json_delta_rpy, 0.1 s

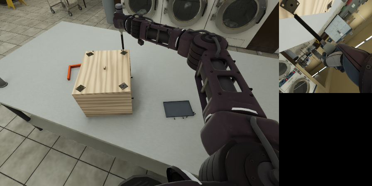R 770 -261 340, 86 -50 -8, 49 86 -14, 0, tips 29 53 86, 16 30 59, 5 29 59, -8 25 55, -18 24 53. Base. Head -26 51. Camera 120 -36 620, 56 -27 -78, -44 -90 0

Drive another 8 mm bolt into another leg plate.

{"arm": {"position": {"x": 0.3, "y": -0.5, "z": 0.0}}}
